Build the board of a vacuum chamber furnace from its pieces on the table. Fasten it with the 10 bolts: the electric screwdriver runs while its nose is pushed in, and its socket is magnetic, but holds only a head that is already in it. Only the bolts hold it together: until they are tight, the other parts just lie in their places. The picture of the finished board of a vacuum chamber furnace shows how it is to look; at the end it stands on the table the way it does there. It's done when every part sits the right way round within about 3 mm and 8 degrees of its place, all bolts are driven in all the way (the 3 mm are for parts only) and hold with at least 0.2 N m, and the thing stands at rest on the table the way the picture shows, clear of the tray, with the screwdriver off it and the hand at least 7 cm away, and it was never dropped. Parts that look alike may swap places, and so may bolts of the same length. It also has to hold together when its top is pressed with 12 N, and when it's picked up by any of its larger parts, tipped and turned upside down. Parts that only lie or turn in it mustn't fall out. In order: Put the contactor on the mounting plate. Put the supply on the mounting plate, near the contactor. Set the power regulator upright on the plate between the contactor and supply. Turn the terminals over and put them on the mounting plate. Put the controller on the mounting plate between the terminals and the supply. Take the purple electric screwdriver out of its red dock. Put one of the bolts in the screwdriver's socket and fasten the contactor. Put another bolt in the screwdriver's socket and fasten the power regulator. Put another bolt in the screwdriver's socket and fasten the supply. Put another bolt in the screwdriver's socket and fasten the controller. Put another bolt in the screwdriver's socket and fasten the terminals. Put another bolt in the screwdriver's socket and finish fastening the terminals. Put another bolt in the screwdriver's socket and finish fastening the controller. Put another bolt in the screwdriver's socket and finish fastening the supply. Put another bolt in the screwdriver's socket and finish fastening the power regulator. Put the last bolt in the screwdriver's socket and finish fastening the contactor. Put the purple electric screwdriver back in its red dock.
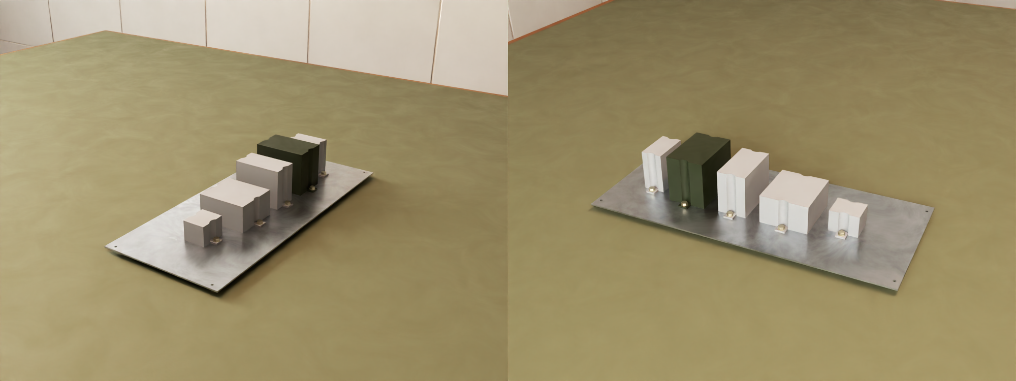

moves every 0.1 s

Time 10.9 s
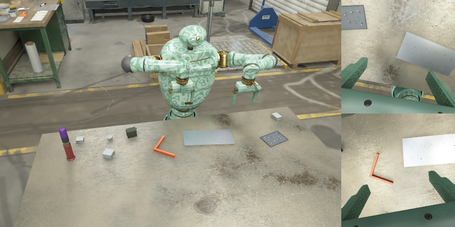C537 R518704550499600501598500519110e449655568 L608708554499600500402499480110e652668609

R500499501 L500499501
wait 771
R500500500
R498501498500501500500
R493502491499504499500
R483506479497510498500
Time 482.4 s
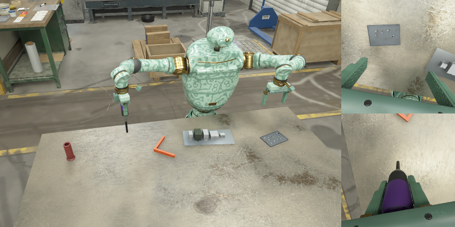C537 R442705528501600501540500408037e449671597 L650709553499600500402499480110e694668608

hold
hold
hold
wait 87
R503498501 L501502501500498500460
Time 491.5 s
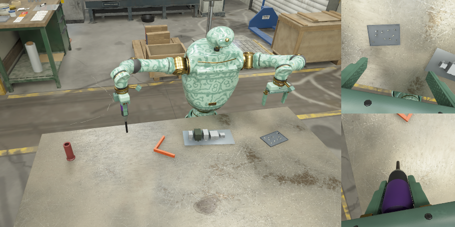C537 R442705528501600501540500408037e449671597 L650709553499600500402499480110e694668608

R511497500 L503507501500494500460
R523495500 L506516502500488500460
R538492501 L510526502500480500460
R549491502 L512533503500473500460
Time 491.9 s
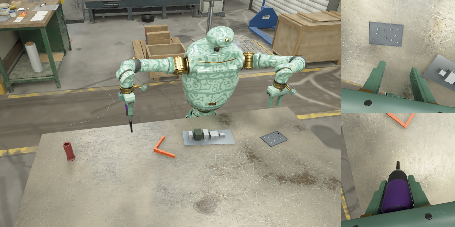C537 R451704528500600500540500408037e449671597 L652715553499600500407499463031e696671609

R554491502 L513536502500470500477
R555492501 L514538502499469500500
R554491498 L515540503499468500500
R553491497 L516541505500469500500
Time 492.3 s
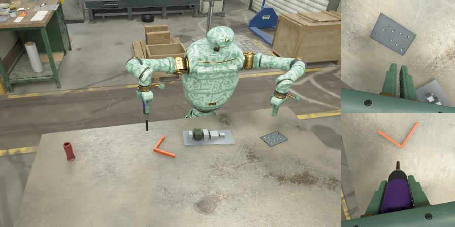C537 R474701527500600500540500408037e452668593 L658732554500600499433499426007e700677613

R552492498 L515541505500469500500
R552492498 L514541504499469500500
R554492498 L513542504499469500500
R555492499 L513542504499470500500
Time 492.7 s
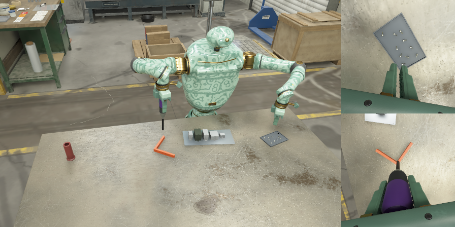C537 R493699526500600501540500408037e459664585 L664747556500600499467499405007e703684616

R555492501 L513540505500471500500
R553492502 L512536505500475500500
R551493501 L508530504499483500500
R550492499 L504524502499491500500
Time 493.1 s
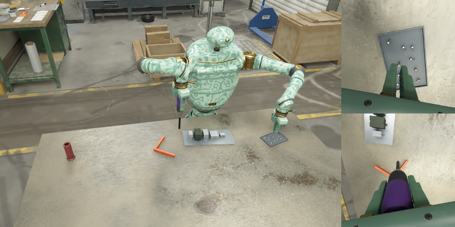C537 R518696526500600500540500408037e470660576 L669765558500600499508499400007e704690617

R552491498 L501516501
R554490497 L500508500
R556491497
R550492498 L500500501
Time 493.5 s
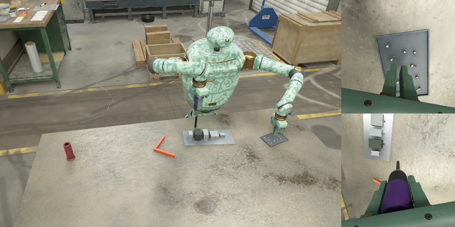C537 R540693525500600501540501408037e486656568 L669770558500600499511499401007e703693617

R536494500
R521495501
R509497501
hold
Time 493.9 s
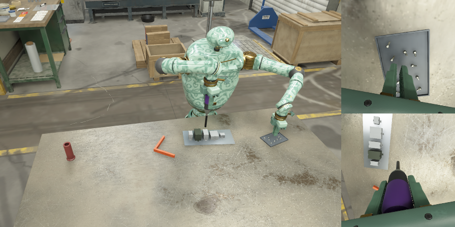C537 R551692525501600500540500408037e494655565 L669770558500600499511499401007e704693617

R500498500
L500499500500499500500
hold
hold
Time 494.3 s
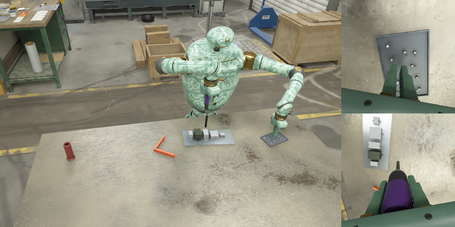C537 R551692524501600500540500408037e494655565 L669770558500600499512499401007e703693617

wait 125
L500498501500501500500
L500495501500503500500
L499492500500507500500
L499491498500514500500
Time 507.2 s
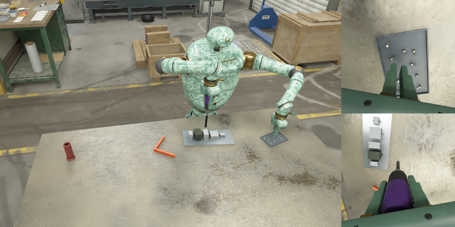C537 R551692524501600500540500408037e494655565 L669768558500600499507499400007e704692617

L500491496500521500500
L501494495500527500500
L502496494500530500500
L502497494500530500500
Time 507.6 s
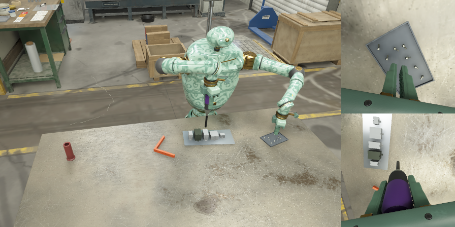C537 R551692524501600500540500408037e494655565 L670766555500600499470499405007e703692616

L502497494500530500500
L502497495500531500500
L502497494500531500500
L502497494500531500500
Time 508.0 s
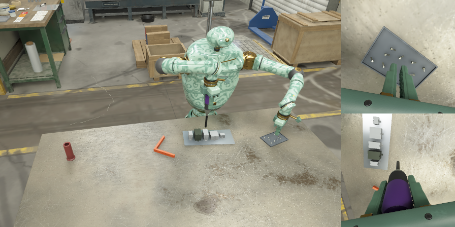C537 R551692524501600500540500408037e494655565 L670765552499600500432499427007e702694615

L502496494499531500500
L502497495499531500500
L502498495500530500500
L502499495500528500500
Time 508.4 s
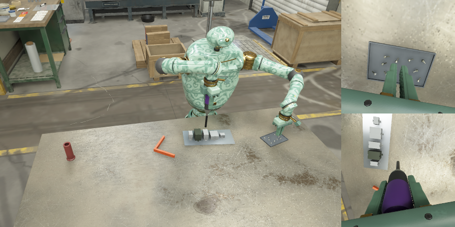C537 R551692524501600500540500408037e494655565 L671764549499600500407499464007e701695614

L502502495500524500500
L502508496500517500500
L501512498500510500500
L500512500
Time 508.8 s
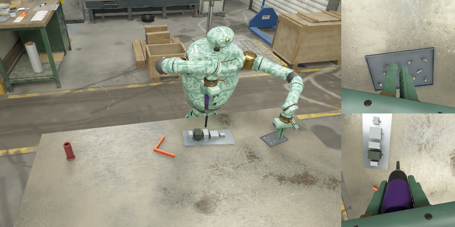C537 R551692524501600500540500408037e494655565 L671767547499600500401499490007e700698613

L499509501
hold
hold
hold
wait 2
